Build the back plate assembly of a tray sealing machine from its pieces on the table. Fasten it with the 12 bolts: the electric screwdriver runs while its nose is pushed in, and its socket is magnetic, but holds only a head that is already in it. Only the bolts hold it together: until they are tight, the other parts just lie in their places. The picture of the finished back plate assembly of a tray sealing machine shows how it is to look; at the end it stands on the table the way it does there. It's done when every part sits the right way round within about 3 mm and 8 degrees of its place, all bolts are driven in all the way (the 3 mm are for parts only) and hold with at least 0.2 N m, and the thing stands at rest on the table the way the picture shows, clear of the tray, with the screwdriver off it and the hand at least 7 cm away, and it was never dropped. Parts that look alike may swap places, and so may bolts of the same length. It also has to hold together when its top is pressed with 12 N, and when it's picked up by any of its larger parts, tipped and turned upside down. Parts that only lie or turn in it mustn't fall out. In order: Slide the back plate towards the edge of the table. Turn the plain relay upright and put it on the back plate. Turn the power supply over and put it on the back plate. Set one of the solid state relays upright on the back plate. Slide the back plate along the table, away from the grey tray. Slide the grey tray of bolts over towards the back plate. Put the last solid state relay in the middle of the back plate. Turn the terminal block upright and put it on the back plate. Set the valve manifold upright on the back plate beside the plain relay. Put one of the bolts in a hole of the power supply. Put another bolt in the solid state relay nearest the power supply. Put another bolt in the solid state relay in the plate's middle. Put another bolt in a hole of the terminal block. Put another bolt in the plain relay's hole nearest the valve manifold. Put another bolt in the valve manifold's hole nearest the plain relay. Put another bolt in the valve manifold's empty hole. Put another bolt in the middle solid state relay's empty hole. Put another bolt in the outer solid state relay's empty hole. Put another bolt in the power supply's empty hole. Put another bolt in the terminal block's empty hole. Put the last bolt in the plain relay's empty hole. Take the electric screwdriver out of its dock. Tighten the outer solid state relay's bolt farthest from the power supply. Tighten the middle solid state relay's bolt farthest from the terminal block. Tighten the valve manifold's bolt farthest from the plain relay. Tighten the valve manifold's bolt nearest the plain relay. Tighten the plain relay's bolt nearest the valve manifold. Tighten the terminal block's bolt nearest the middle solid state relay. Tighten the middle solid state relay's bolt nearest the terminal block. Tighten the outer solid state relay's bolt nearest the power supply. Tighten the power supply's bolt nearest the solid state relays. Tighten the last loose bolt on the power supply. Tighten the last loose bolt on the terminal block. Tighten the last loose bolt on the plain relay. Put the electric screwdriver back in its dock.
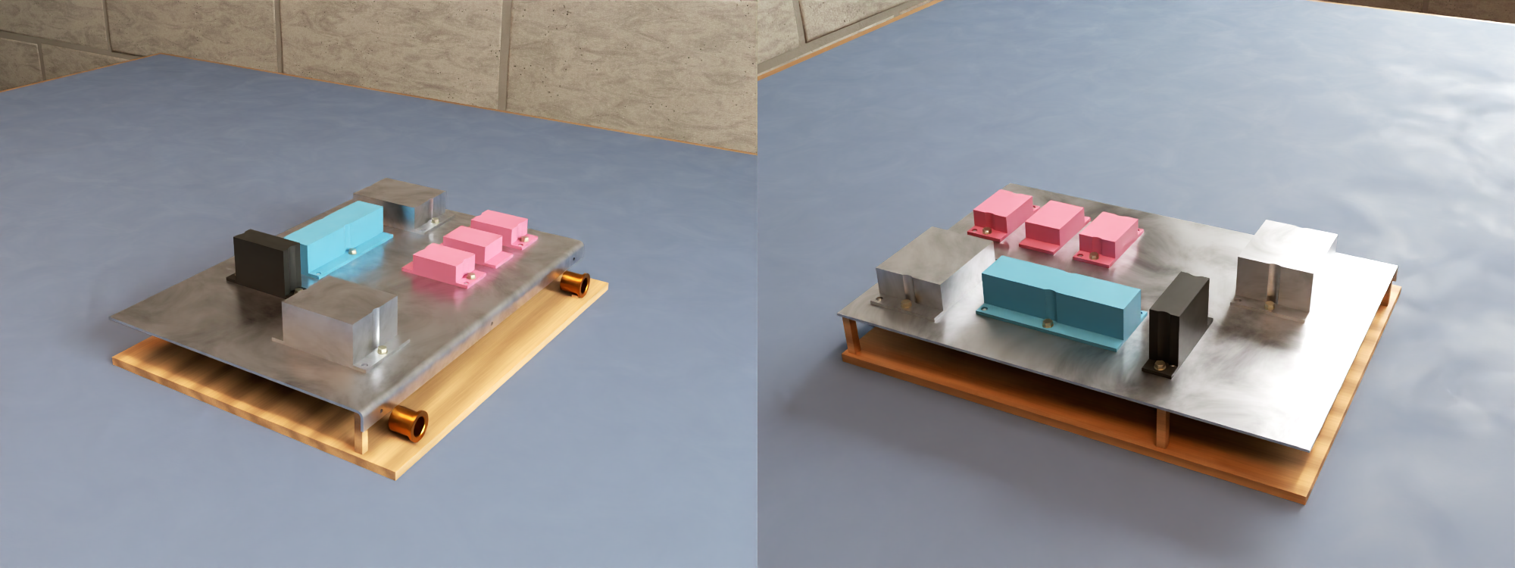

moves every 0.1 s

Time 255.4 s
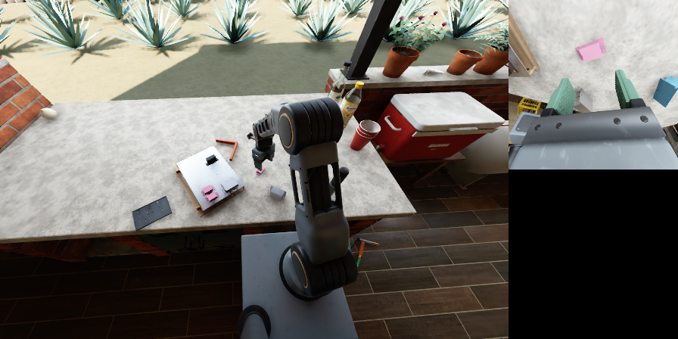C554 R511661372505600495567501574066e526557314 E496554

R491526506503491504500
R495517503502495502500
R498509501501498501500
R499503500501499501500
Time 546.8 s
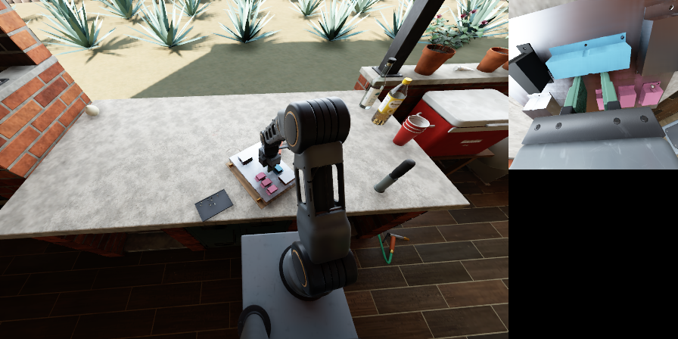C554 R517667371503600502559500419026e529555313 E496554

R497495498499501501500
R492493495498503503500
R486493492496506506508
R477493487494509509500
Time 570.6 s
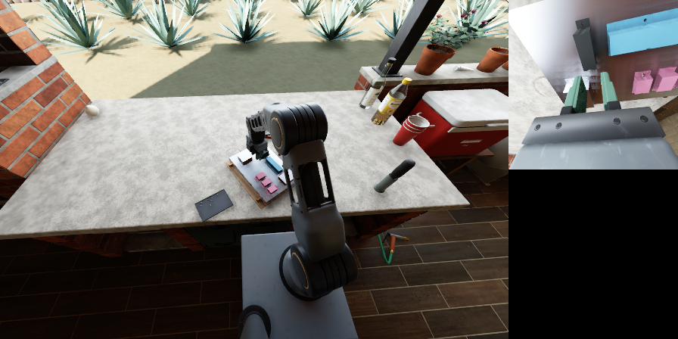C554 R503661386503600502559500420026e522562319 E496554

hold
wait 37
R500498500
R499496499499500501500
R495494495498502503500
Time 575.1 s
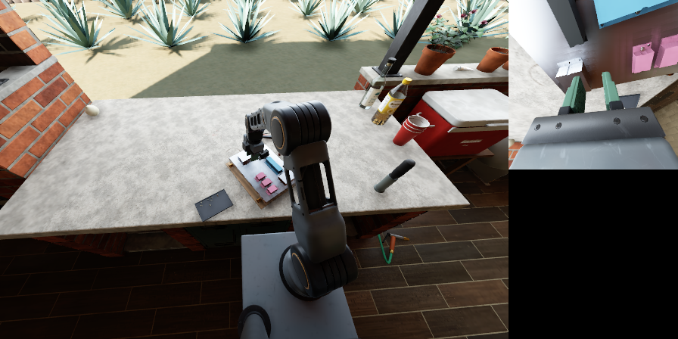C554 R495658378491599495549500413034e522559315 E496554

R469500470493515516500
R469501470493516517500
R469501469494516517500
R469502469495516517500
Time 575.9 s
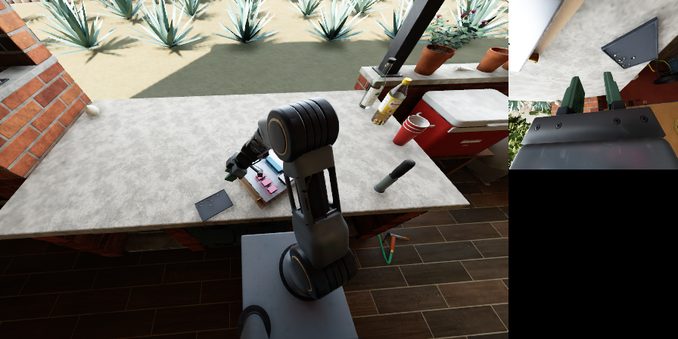C554 R469660352442581497504500400034e520553307 E496554

R475510473500514515500
R476510473501514515500
R476511473502513515500
R476512472503513515500
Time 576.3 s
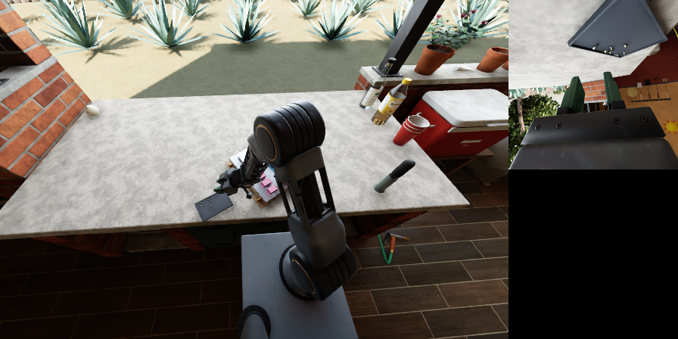C554 R459665340426566512484499401034e514554306 E496554

R476512472504514515500
R480512476504513513500
R484512480504511510500
R489511487503507507500
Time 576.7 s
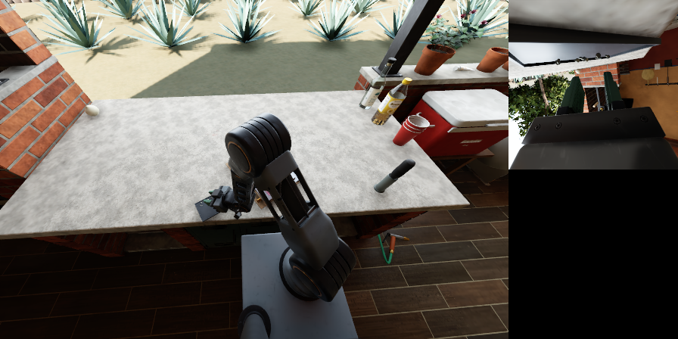C554 R450670330419550530465500406034e500561305 E496554

R494508493502504504500
R498504498
hold
hold
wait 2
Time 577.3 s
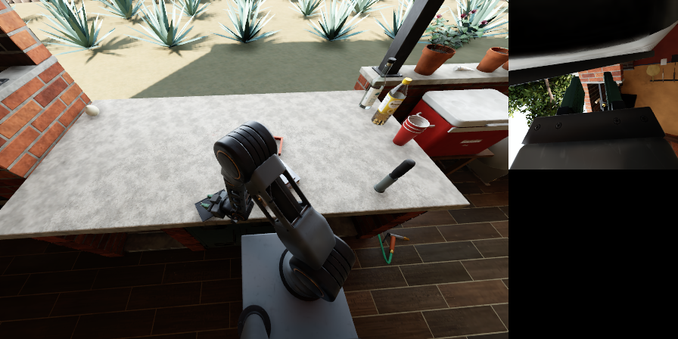C554 R448672328418547534462500407034e496565305 E496554

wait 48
R500500500500500500478
R500501500
R500502500500501500500
R500503500
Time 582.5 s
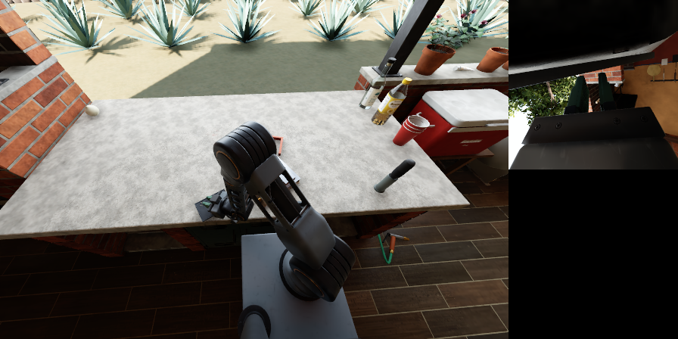C554 R448673328419547534461500408015e496565305 E496554

R500503500500501500500
R500504500
R500504500500501500500
R500504500
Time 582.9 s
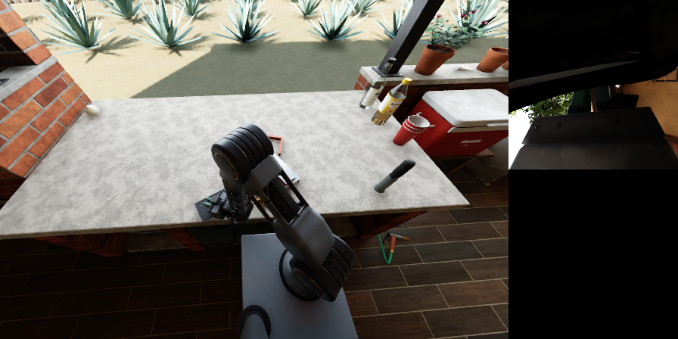C554 R448674328419547535460500408012e494567305 E496554

R500504499
R500503500
R500502500
R501502500
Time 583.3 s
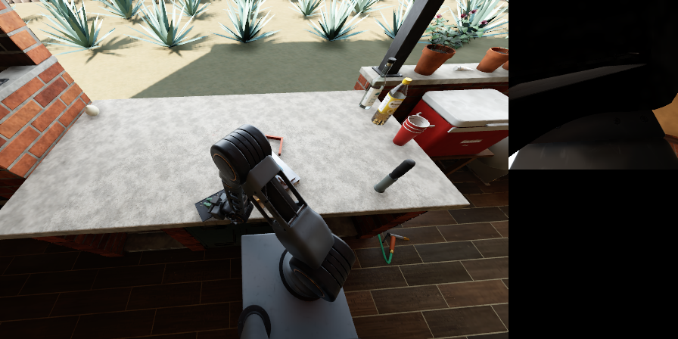C554 R448676328419547535460500408012e494568306 E496554

hold
R500500500
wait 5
R500500500500500500488
hold
hold
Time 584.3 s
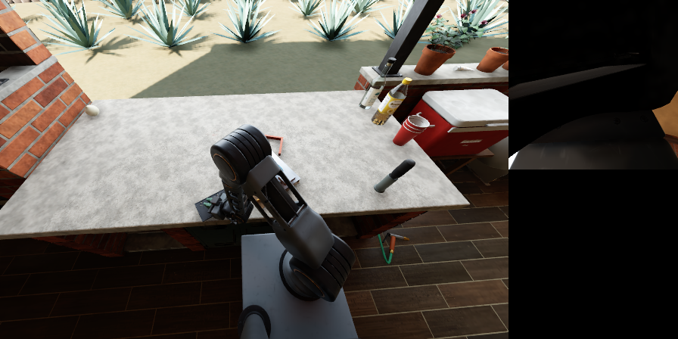C554 R448676328419547535460500408012e494568306 E496554

hold
hold
hold
hold
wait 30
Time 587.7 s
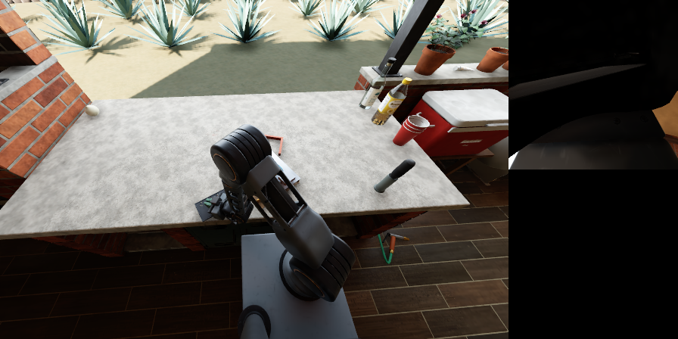C554 R448676328419547535460500408006e494568306 E496554

hold
hold
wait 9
R500498500
R500495500500499500500
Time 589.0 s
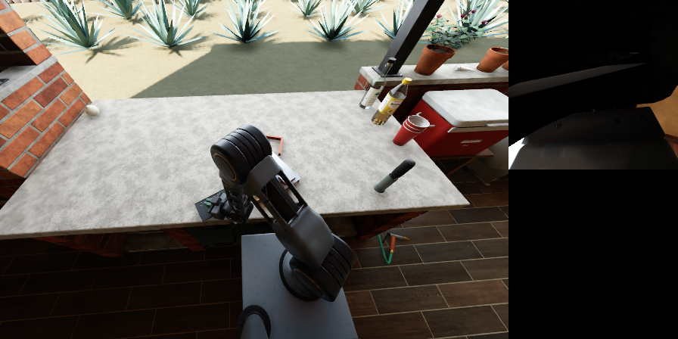C554 R448675328419547535460500408006e494568306 E496554

R501489501499496499500
R502481502499492498500
R502472504499487497500
R503466505498482496500
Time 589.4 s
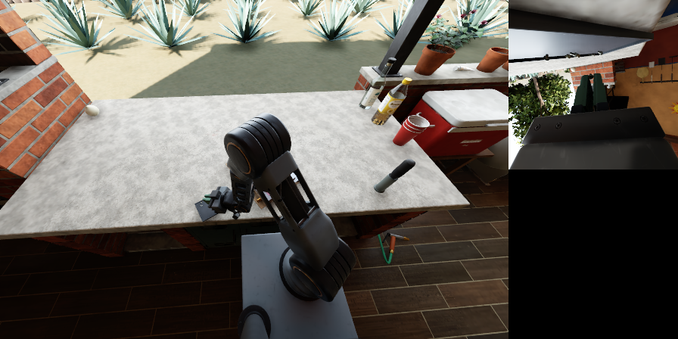C554 R449665329416550522475500403006e502560304 E496554

R505463507499478495500
R506463508500476494500
R507468510500475493500
R509475512500473492500
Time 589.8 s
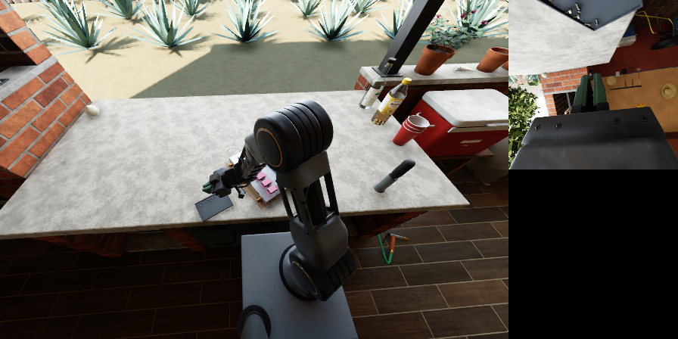C554 R452651333419558492511501401006e515550300 E496554

R511484514501470492500
R513492517502467492500
R516498519503465491500
R517501520505464491500
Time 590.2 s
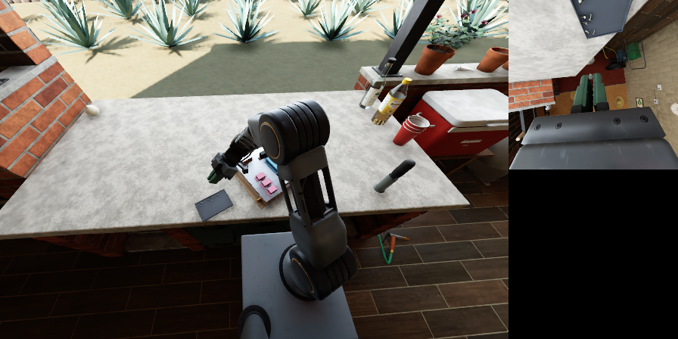C554 R457647339436567462551500414006e517553306 E496554

R518502520506463492500
R518503520507463493500
R518502520508463494500
R518501519509462495500
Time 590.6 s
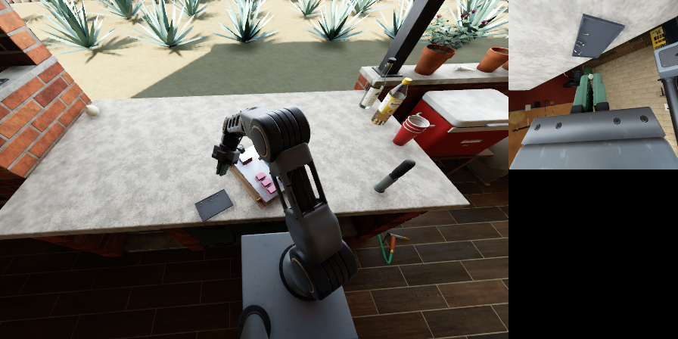C554 R465648348471577444589500454006e513562314 E496554

R519501519509462497500
R520502519509463498500
R520502520510463500500
R519502520510462501500
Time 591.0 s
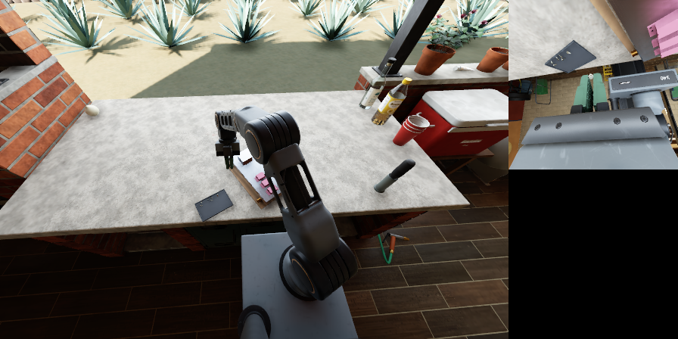C554 R475649358507587451599501515006e509567317 E496554

R519502521510462502500
R519502522509462503500
R520501523508462505500
R520501524508463506500
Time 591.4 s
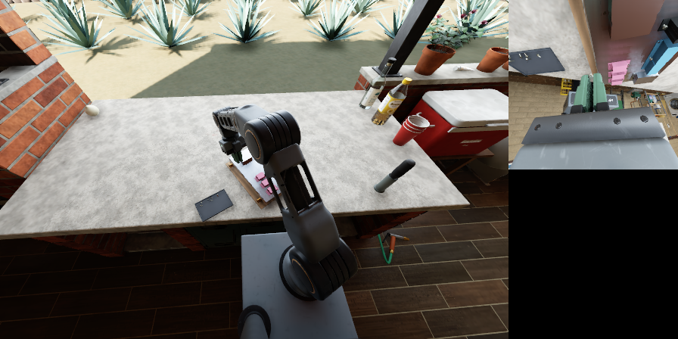C554 R483649368523593472576501565006e509566316 E496554

R520501524507463507500
R519502524506462508500
R518502525505463509500
R518501526504463509500
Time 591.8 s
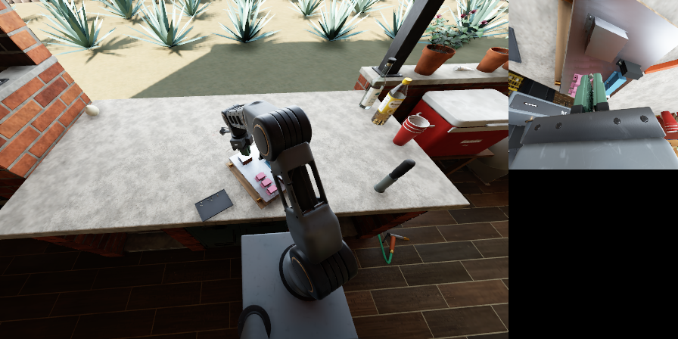C554 R491650378521597491536501593006e514562316 E496554

R517503526502463510500
R516506525501463510500
R514512523500464510500
R511517520499464509500
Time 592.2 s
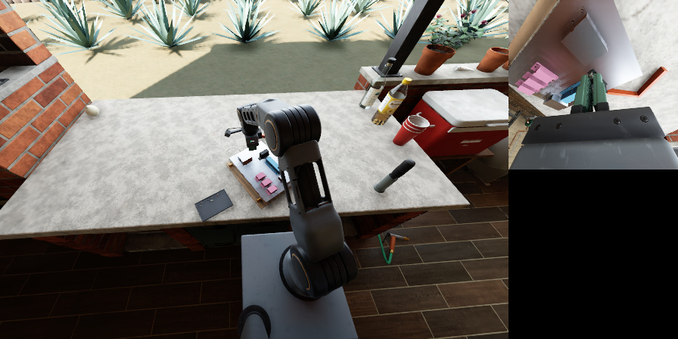C554 R498654390506600501475501597006e519563319 E496554

R507522516498467508500
R504524511497473507500
R501523506498482505500
R498520502499490503500
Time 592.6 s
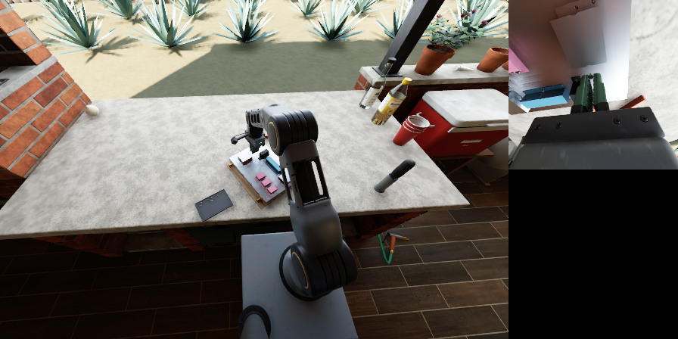C554 R499664394497600498443500582006e521570325 E496554

R497515499500495501500
R498510499
R499506499
hold
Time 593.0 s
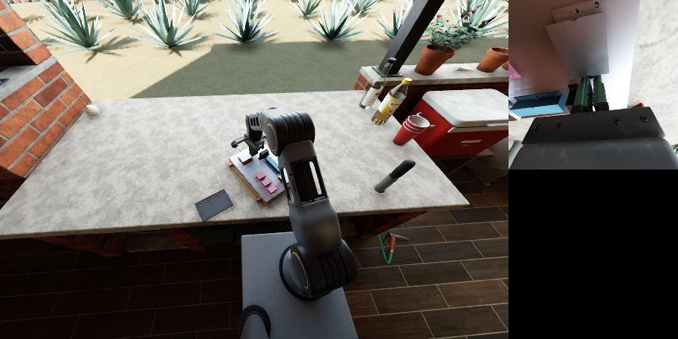C554 R498668394497600498441500580006e521572326 E496554

hold
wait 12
R499500500
R498501499
R498502499
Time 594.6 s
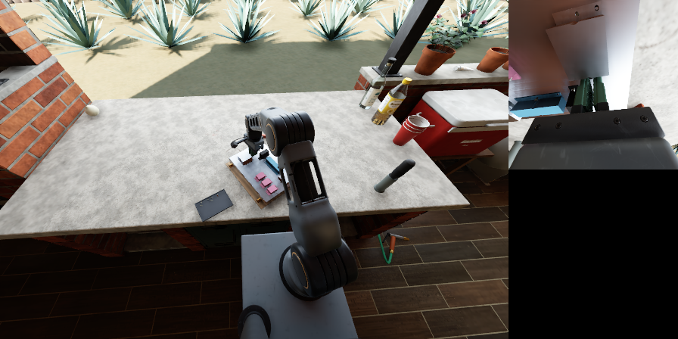C554 R498668394497600498441500580006e521572326 E496554

R498502499
R498502499
R499502499
R500503500
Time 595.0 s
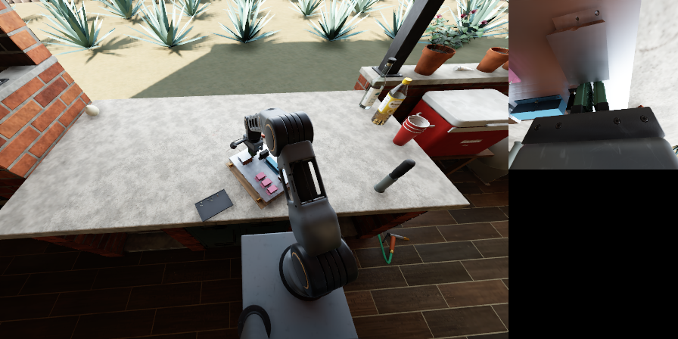C554 R497669393497600498441500580006e520573327 E496554

R500503500
R500502500
R500502500
R501503500
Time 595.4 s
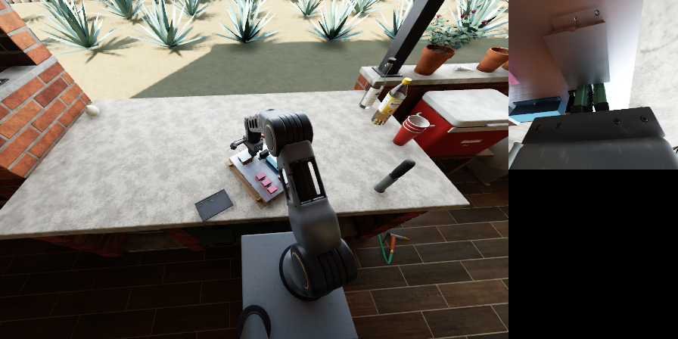C554 R497670394497600498441500580006e520573327 E496554

hold
R500500500
hold
hold
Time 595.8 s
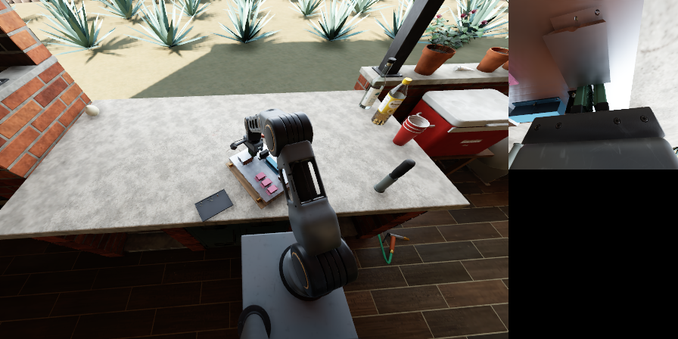C554 R497670394497600498441500580006e520573327 E496554

hold
hold
hold
hold
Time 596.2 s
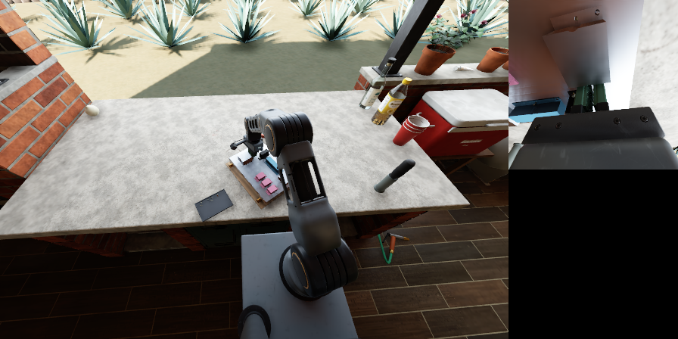C554 R497670394497600498441500580006e520573327 E496554

hold
hold
R500501501
hold
